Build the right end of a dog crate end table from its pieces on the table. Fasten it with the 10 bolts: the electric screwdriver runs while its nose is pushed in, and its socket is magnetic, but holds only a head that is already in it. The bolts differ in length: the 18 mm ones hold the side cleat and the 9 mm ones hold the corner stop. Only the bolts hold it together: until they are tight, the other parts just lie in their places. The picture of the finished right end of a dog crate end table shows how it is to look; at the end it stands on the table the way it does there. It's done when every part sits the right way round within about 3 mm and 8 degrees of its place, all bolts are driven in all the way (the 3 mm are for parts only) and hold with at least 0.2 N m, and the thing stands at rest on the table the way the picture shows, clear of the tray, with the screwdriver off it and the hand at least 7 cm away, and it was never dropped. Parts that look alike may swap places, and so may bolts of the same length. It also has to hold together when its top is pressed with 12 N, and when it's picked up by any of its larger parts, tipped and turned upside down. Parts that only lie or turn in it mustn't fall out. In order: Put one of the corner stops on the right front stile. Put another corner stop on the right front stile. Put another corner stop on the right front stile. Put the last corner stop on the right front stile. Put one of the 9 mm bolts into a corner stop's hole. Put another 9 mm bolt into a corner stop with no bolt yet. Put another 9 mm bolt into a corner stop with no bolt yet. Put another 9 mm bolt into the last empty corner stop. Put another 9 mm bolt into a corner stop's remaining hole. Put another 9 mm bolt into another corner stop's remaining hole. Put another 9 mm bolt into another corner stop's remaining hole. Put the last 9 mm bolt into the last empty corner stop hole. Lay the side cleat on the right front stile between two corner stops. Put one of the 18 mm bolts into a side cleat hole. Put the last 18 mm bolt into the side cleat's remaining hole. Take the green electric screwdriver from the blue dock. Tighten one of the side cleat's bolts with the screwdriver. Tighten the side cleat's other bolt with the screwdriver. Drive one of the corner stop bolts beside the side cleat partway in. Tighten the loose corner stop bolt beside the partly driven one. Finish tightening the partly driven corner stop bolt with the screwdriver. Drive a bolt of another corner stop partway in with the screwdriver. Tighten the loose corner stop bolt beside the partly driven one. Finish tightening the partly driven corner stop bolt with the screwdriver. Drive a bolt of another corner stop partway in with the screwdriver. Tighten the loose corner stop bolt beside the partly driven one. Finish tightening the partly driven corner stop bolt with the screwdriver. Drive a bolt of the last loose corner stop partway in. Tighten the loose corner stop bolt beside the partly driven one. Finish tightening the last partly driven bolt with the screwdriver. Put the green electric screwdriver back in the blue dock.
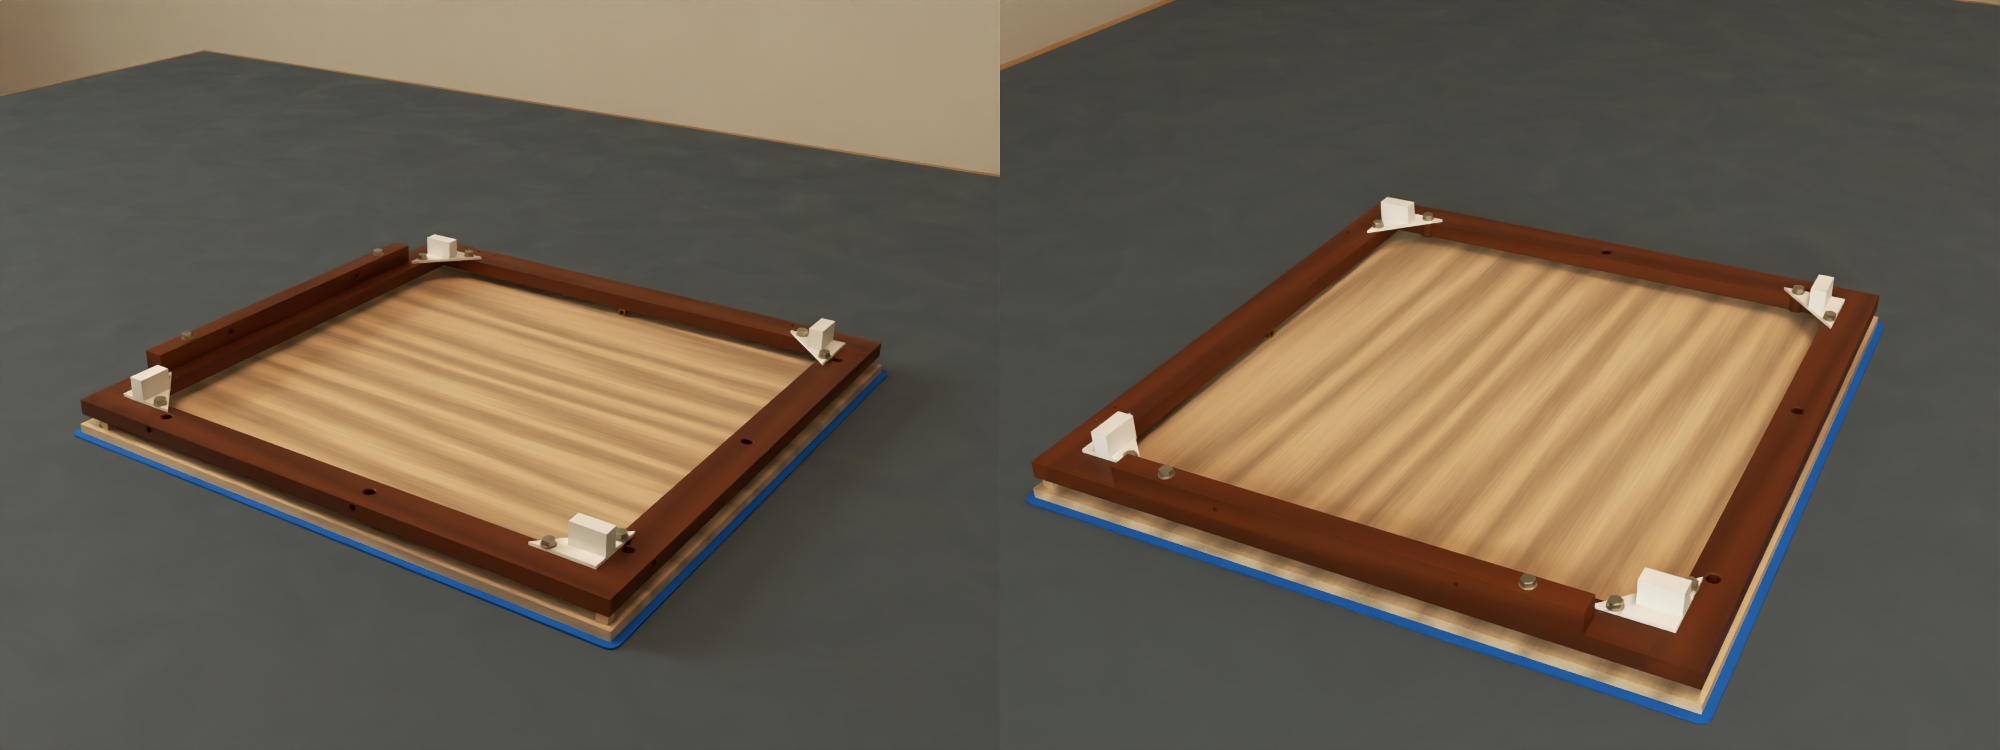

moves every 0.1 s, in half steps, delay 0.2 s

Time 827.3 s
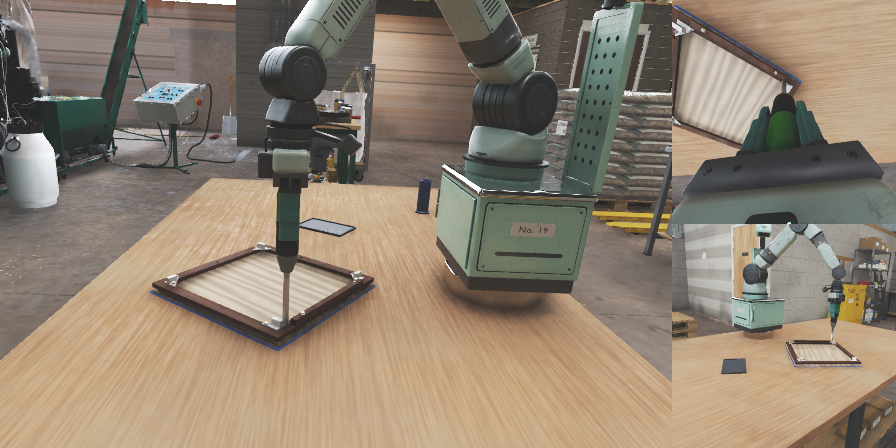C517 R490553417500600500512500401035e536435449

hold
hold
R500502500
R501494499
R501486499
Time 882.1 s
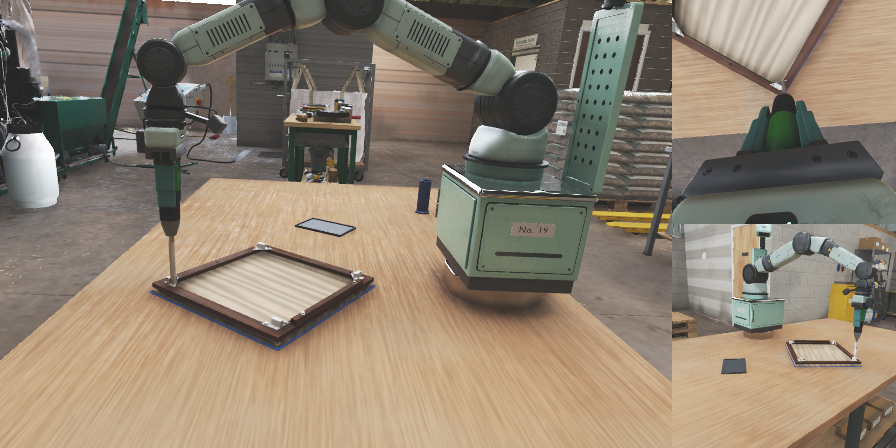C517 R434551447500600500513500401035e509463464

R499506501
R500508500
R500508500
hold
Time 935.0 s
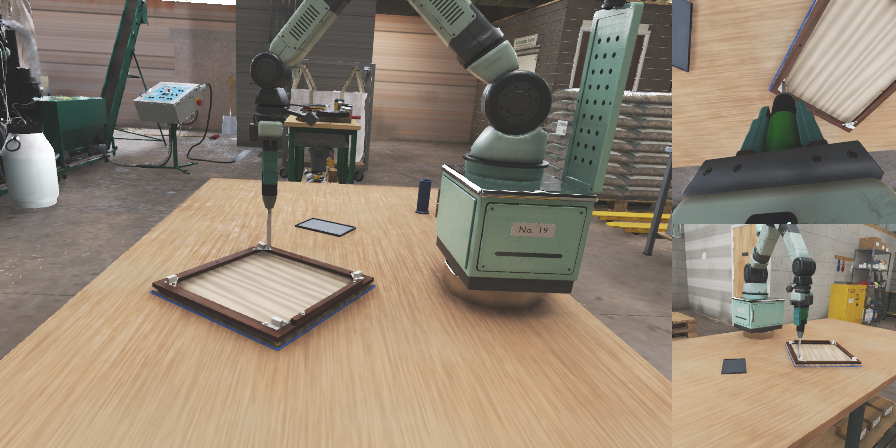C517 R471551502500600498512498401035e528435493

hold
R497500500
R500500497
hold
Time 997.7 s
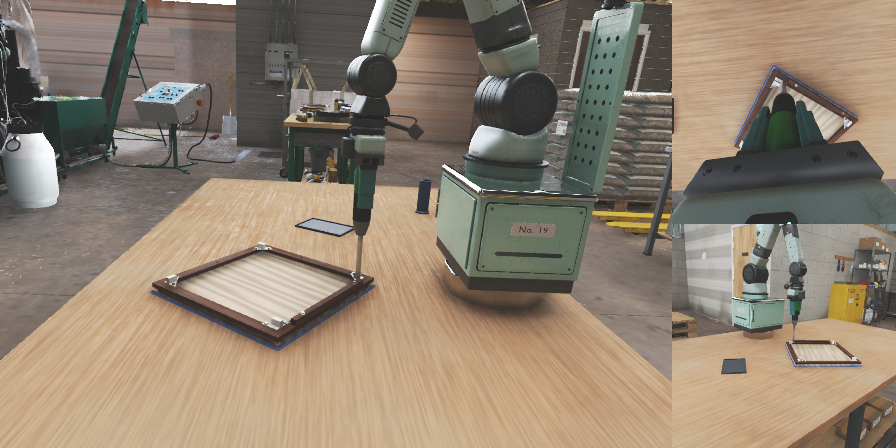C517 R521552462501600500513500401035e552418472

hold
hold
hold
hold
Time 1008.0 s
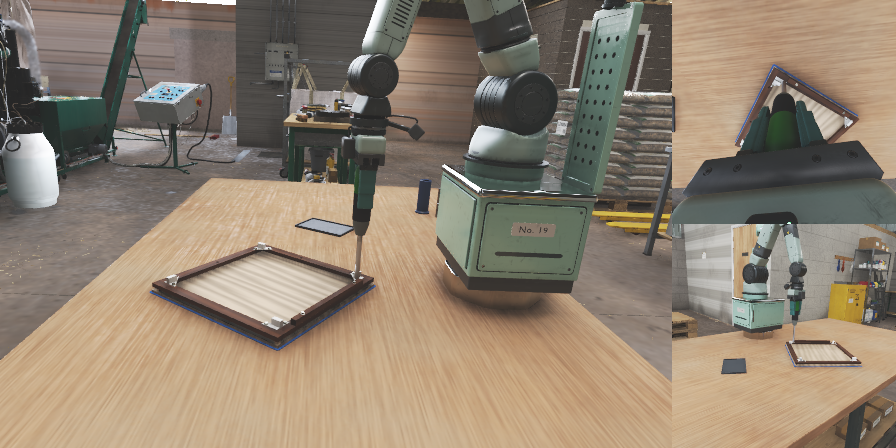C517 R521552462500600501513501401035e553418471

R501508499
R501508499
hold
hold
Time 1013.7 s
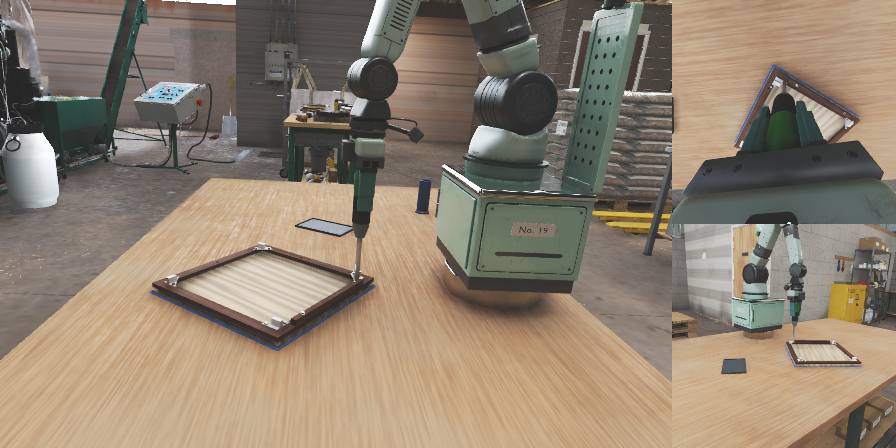C517 R521553462500600501513501401035e551419471

R500506500
hold
R500506500
hold
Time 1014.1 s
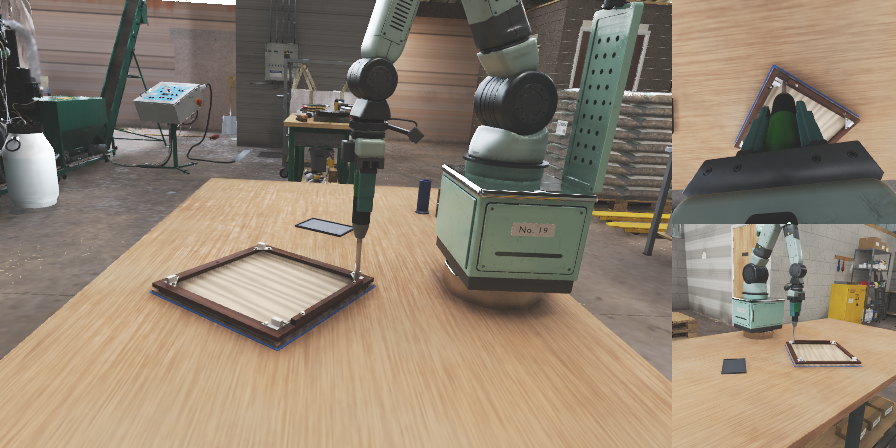C517 R521553462500600501513501401035e551419471

hold
hold
hold
hold
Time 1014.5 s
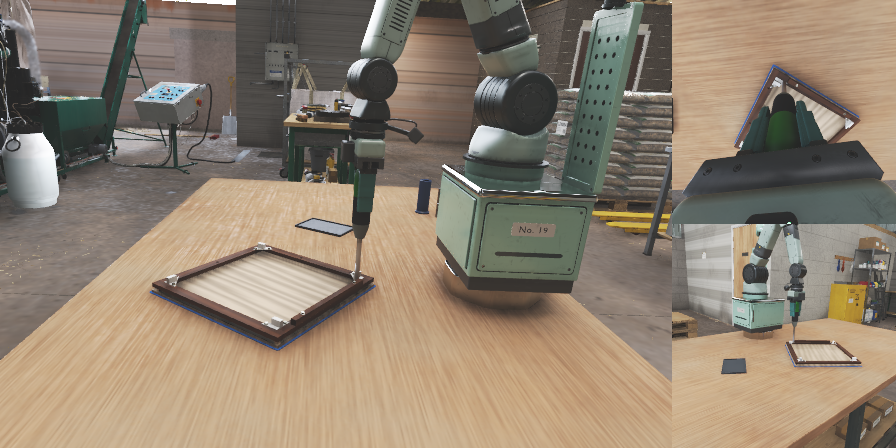C517 R521553462500600501513501401035e551419471

hold
hold
hold
hold
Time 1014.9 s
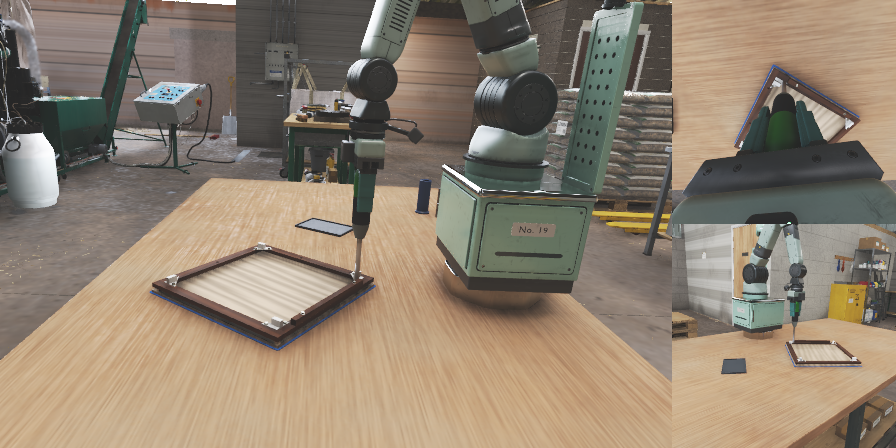C517 R521553462500600501513501401035e551419471

hold
hold
hold
hold
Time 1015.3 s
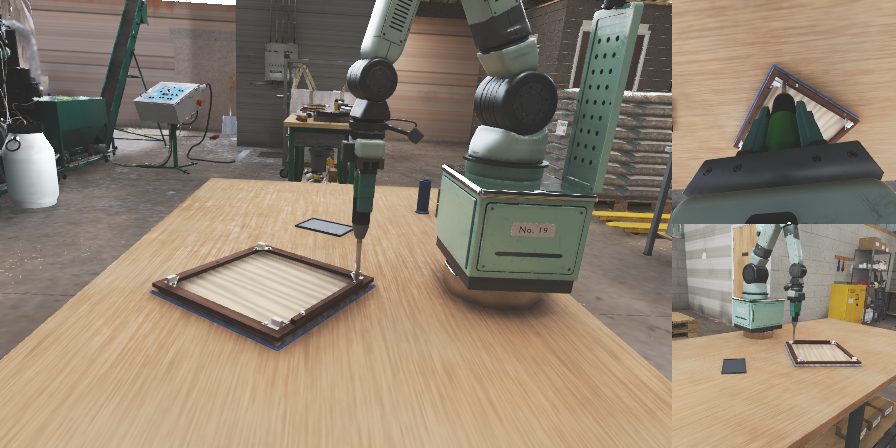C517 R521553462500600501513501401035e551419471

hold
hold
hold
hold
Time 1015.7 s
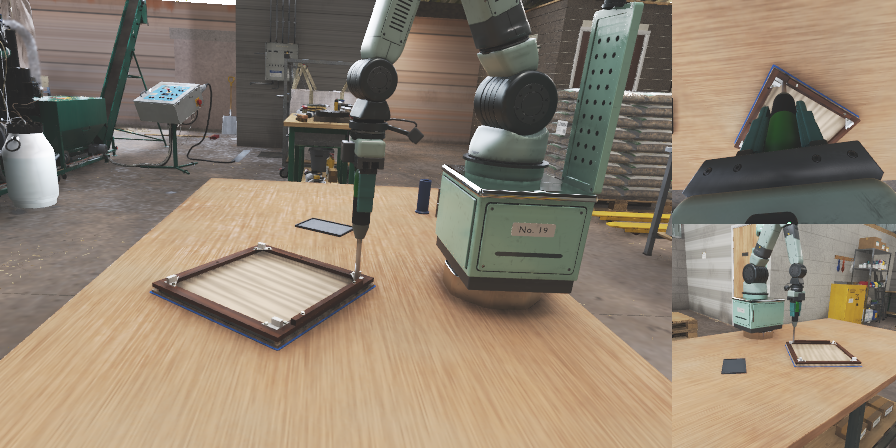C517 R521553462500600501513501401035e551419471

hold
hold
hold
hold
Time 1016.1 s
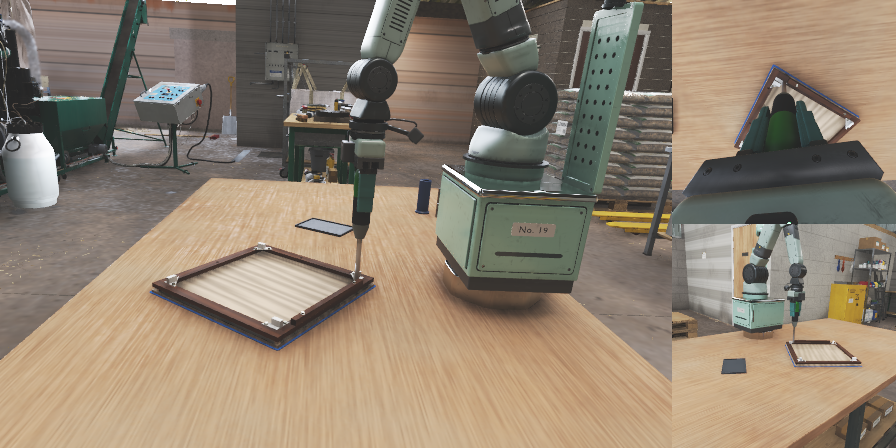C517 R521553462500600501513501401035e551419471

hold
hold
hold
hold
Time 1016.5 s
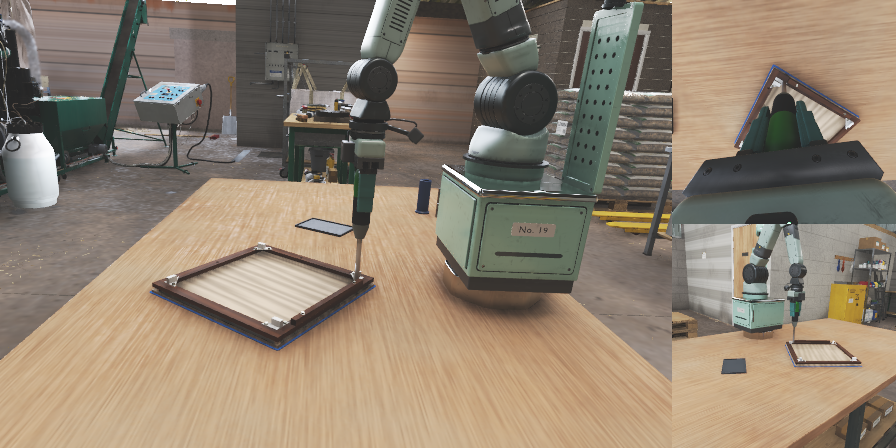C517 R521553462500600501513501401035e551419471

hold
hold
hold
hold
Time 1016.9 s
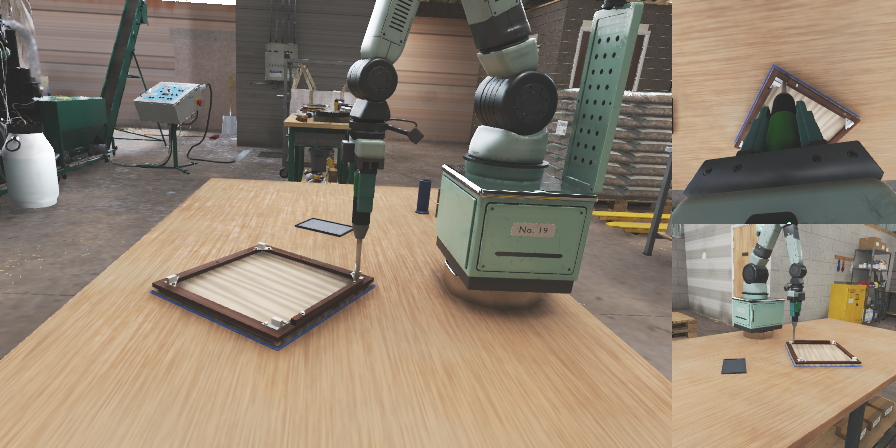C517 R521553462500600501513501401035e551419471

hold
hold
hold
hold
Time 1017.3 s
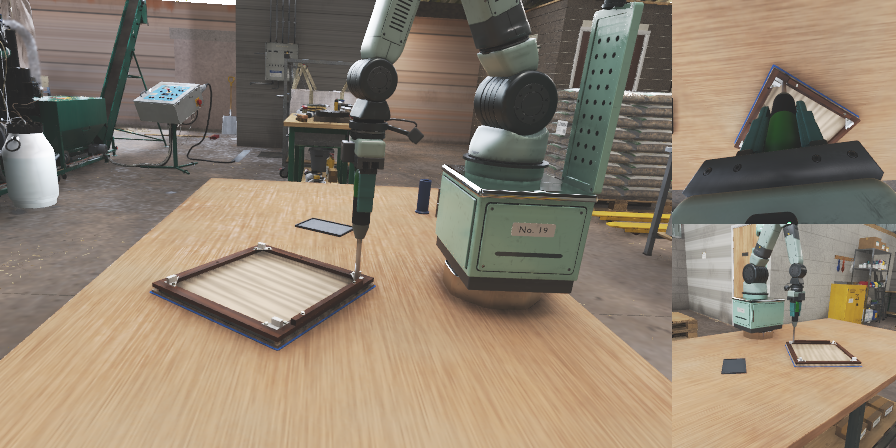C517 R521553462500600501513501401035e551419471

hold
hold
hold
hold
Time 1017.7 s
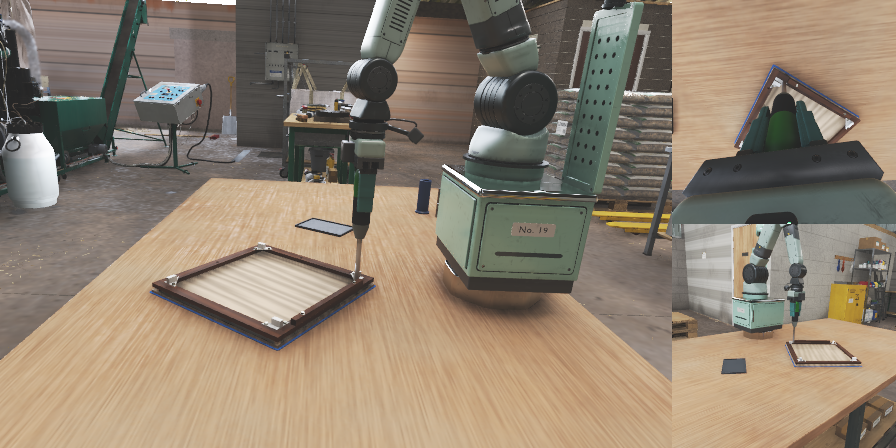C517 R521553462500600501513501401035e551419471

hold
hold
hold
hold
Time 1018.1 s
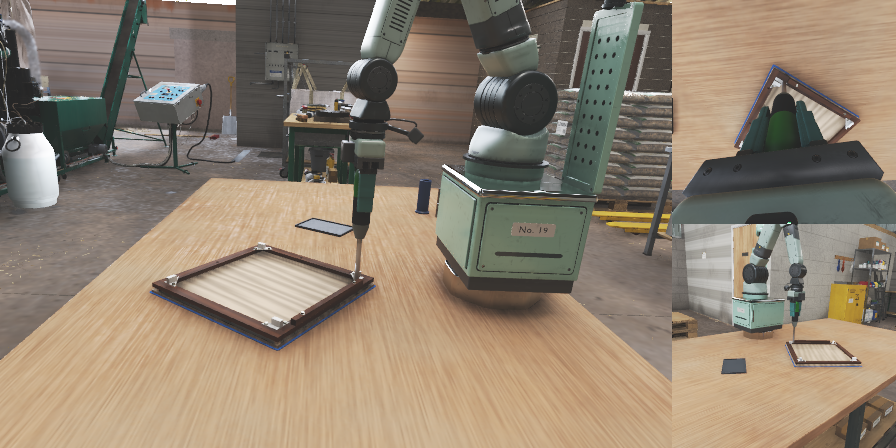C517 R521553462500600501513501401035e551419471

hold
hold
hold
hold
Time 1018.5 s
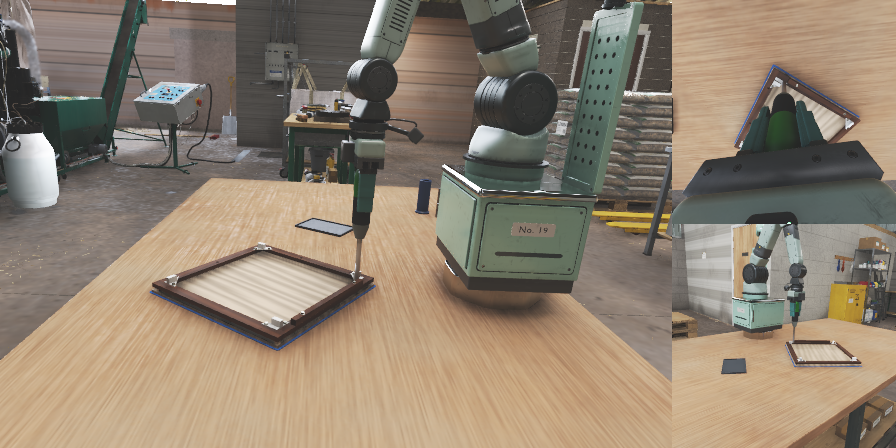C517 R521553462500600501513501401035e551419471

hold
hold
hold
hold
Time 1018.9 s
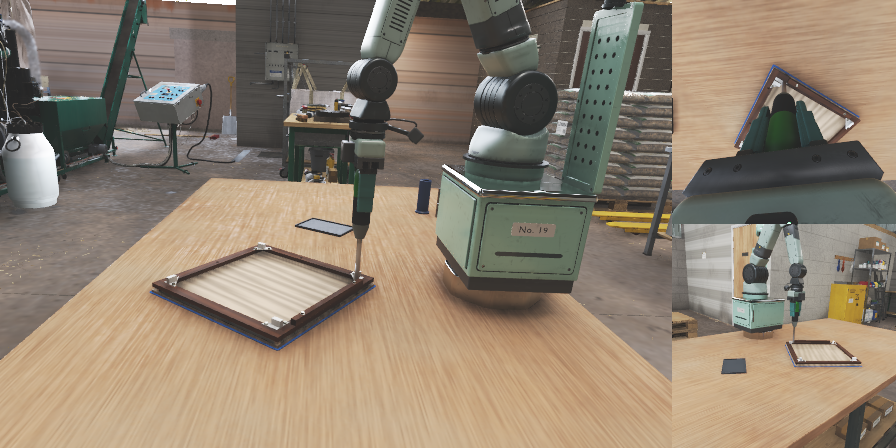C517 R521553462500600501513501401035e551419471

R501496499
R501488499
R503482500
R501478501
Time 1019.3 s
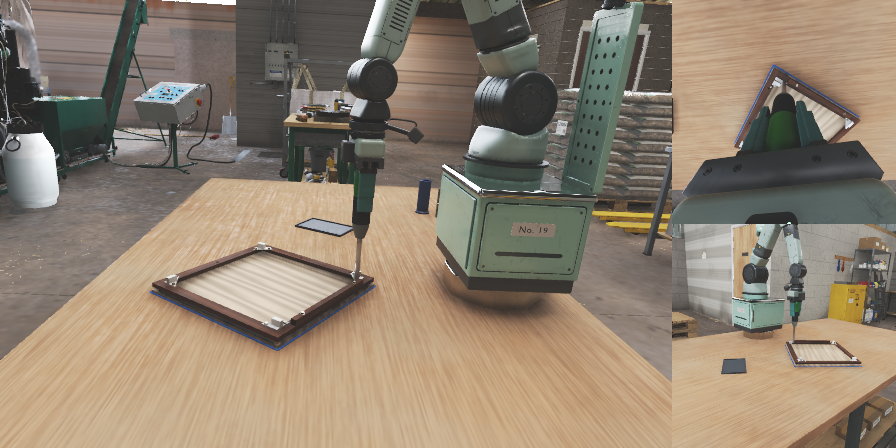C517 R521553462500600501513501401035e551418471

R495478513
R492484527
R492492535
R492500538
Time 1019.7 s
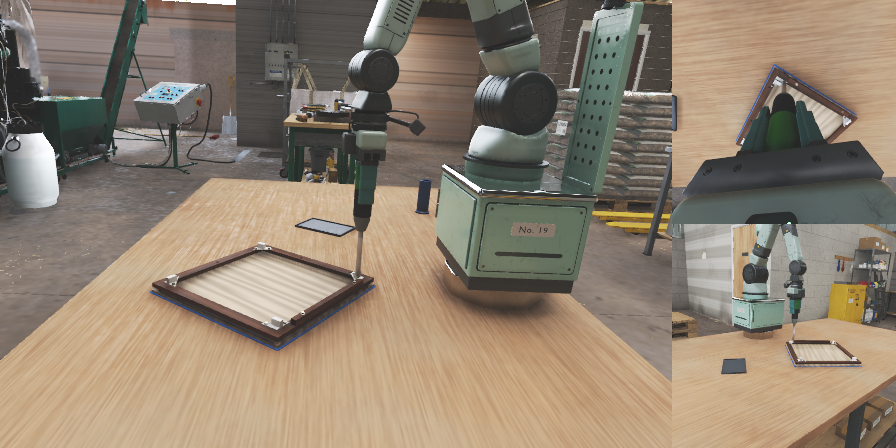C517 R521549463500600500513500401035e555417472

R493508525
R497514508
R500510500
hold
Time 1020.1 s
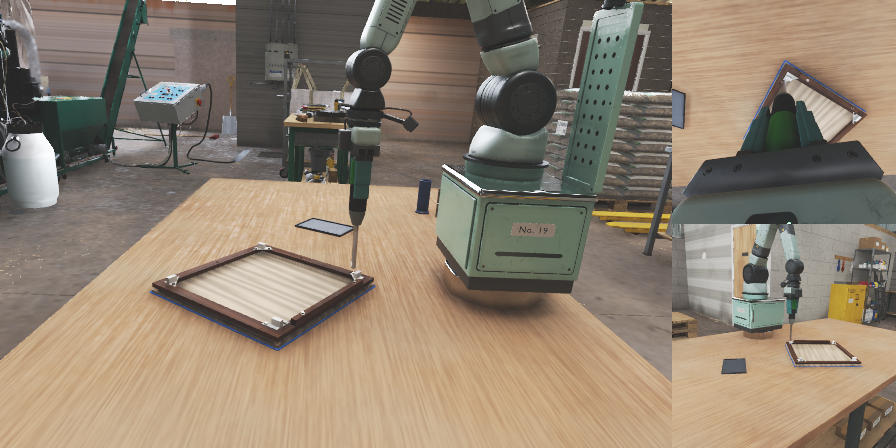C517 R519549470500600500512500401035e554417476

hold
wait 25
R501498499
hold
hold
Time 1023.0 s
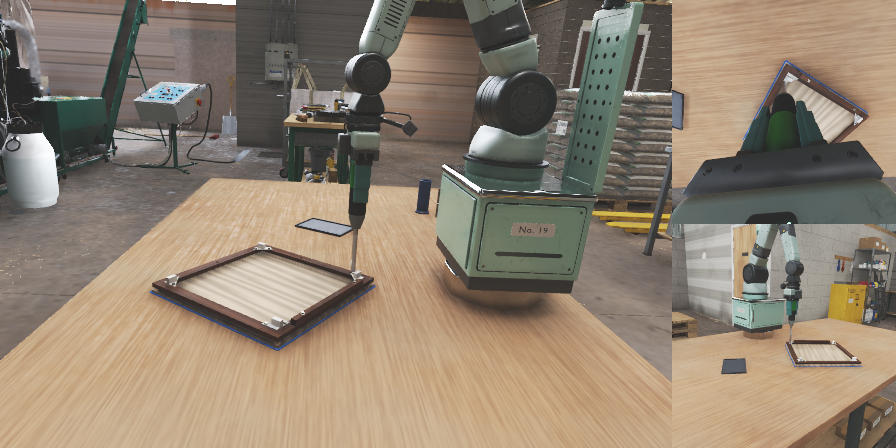C517 R519551470500600500513500401035e552418476

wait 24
R500500500
R501504499
R501506499
R500504500
R499502499
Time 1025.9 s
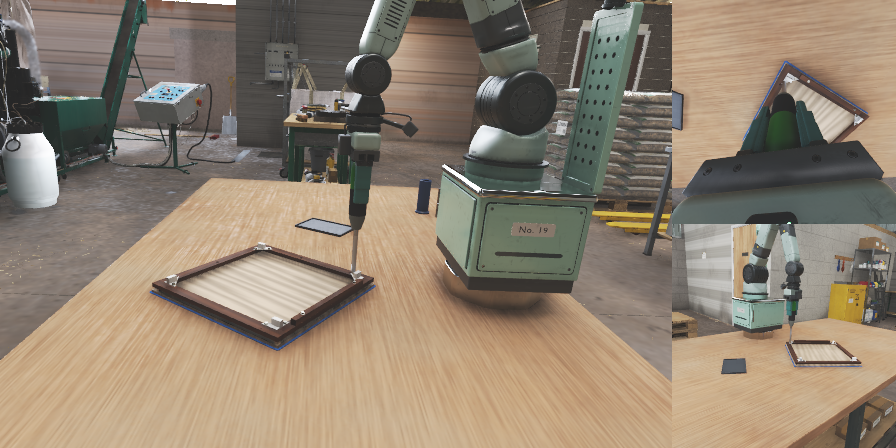C517 R519551470500600500513500401035e552418475

R500504500
R501506499
R500506500
R499506499
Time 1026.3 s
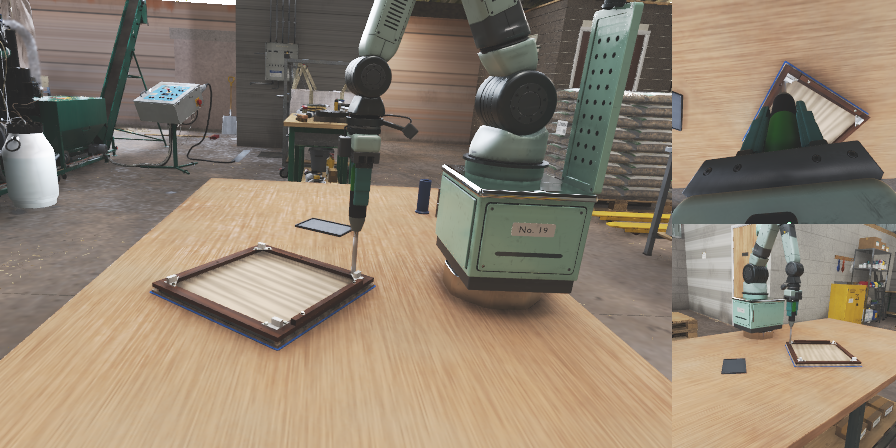C517 R519552470500600501513501401035e551418475

R500506500
R501508499
hold
hold
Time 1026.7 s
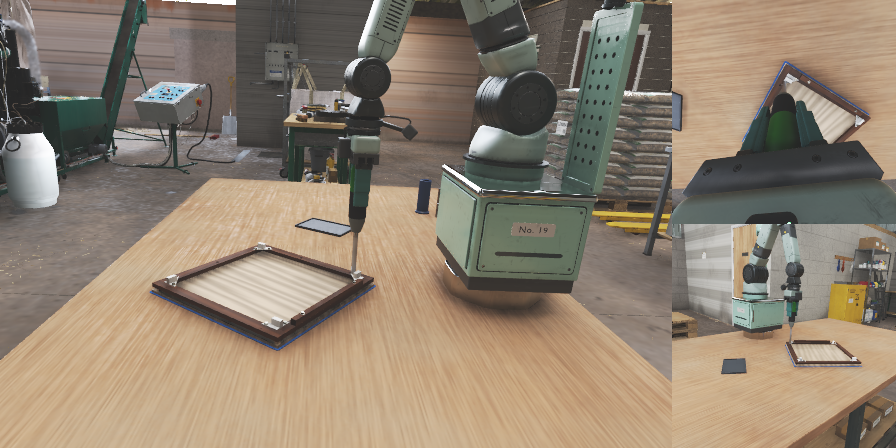C517 R519552470500600501513501401035e551418475

R500506500
hold
hold
hold
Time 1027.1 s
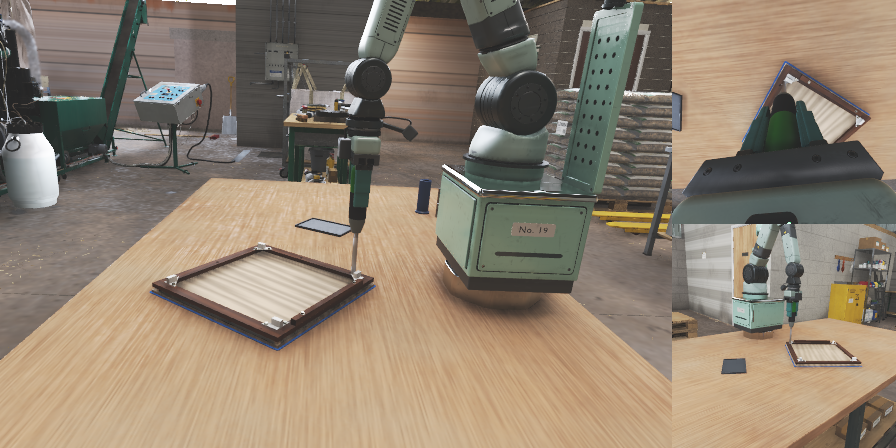C517 R519553470500600501513501401035e550419475

R501508499
hold
R500506500
hold
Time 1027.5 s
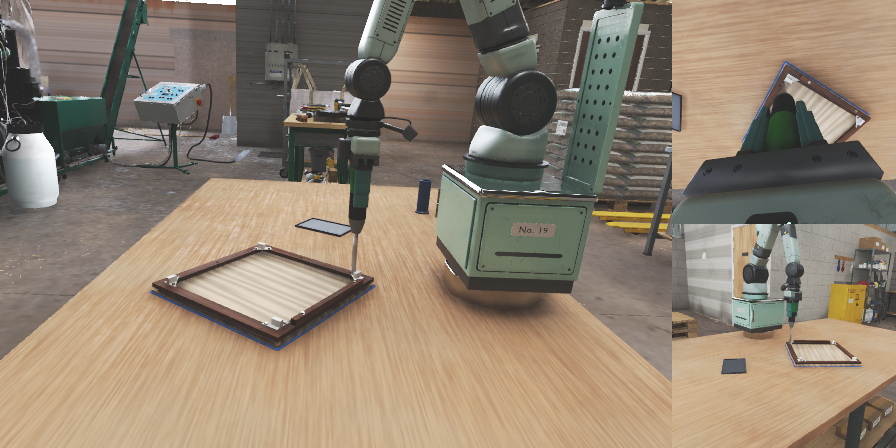C517 R519553470500600501512501401035e550419475

hold
hold
hold
hold
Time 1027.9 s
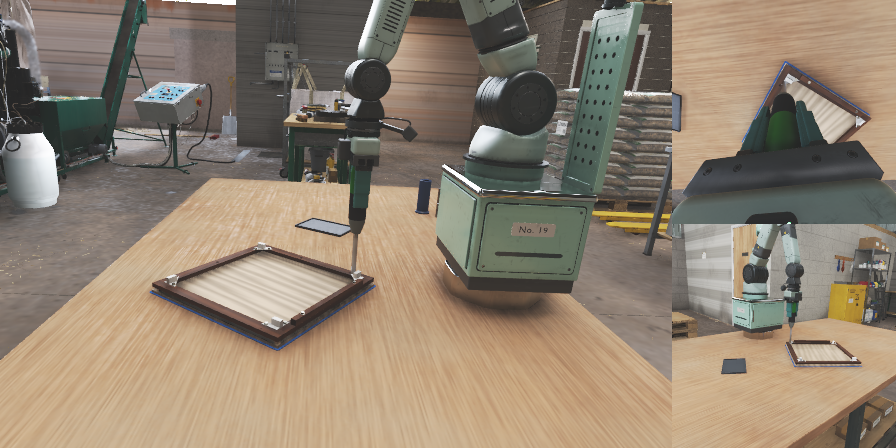C517 R519553470500600501513501401035e550419475

hold
hold
hold
hold
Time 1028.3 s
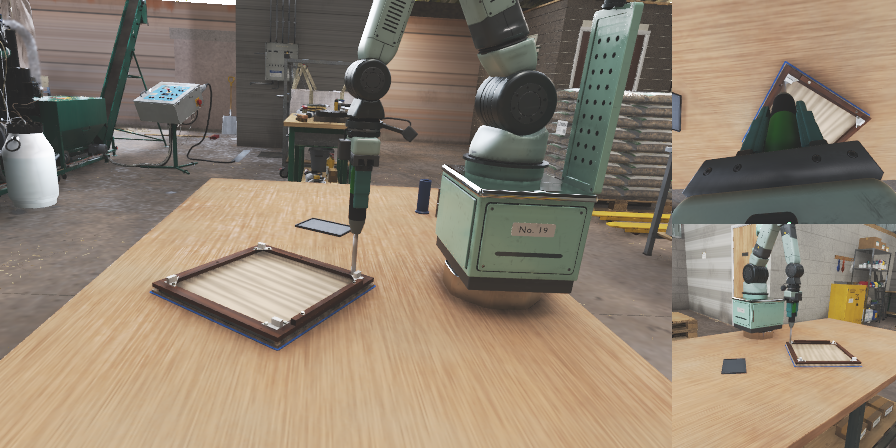C517 R519553470500600501513501401035e550419475

hold
hold
hold
hold
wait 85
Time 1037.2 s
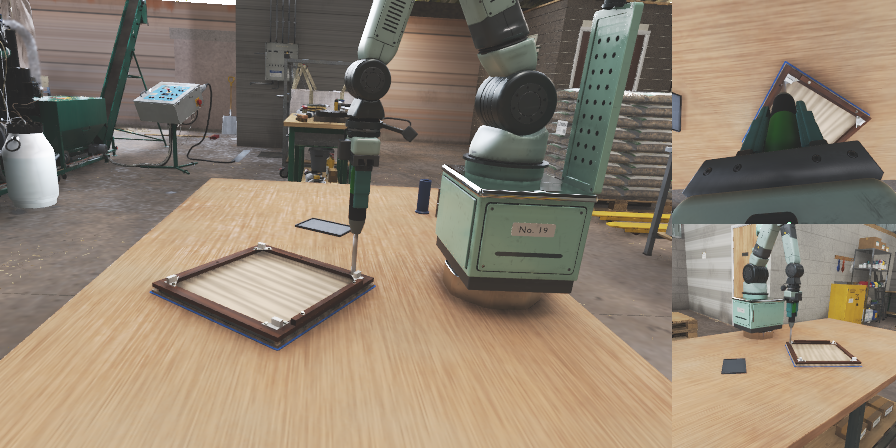C517 R519553470500600501512501401035e550419475

hold
hold
hold
hold
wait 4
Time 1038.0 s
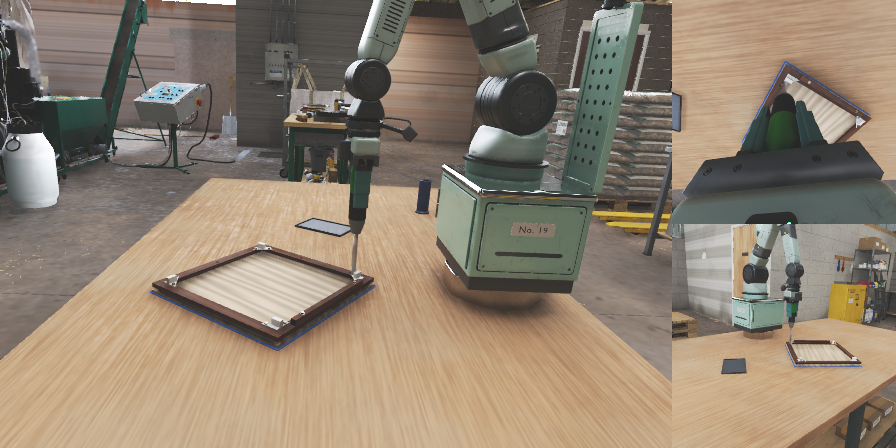C517 R519553470500600501512501401035e550419475

hold
hold
hold
hold
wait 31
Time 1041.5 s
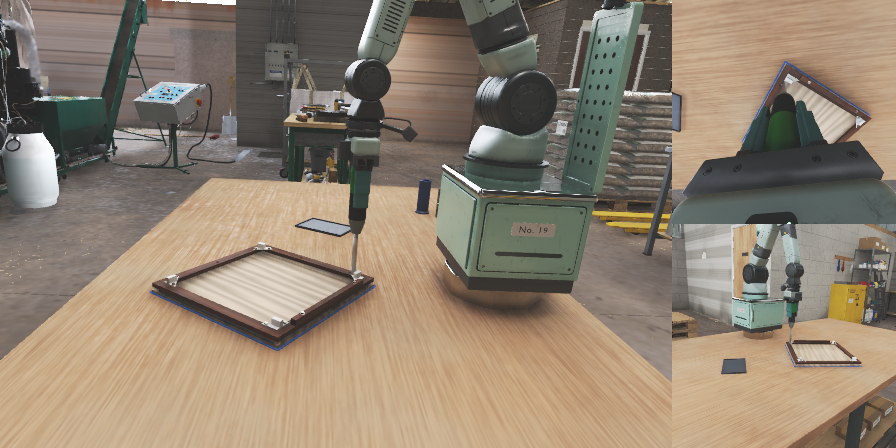C517 R519553470500600501512501401035e550419475

hold
R501502499
R503492500
R503484500
R500482500
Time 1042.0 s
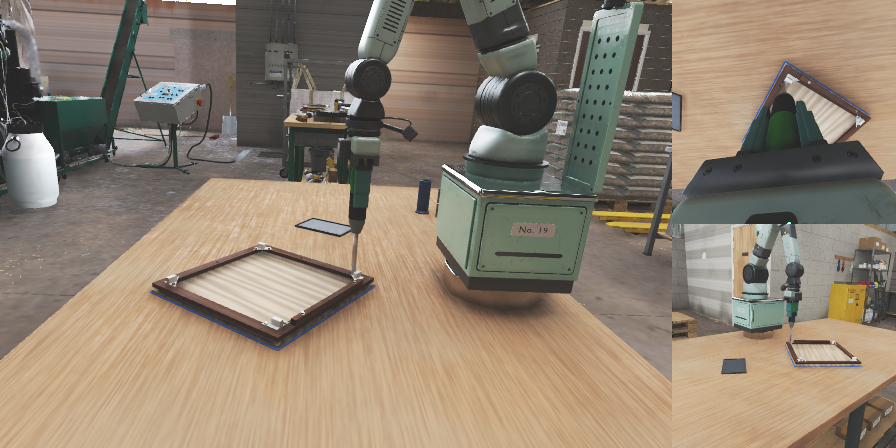C517 R519553470500600501512501401035e550419475

R500476511
R503476538
R506478565
R510482587
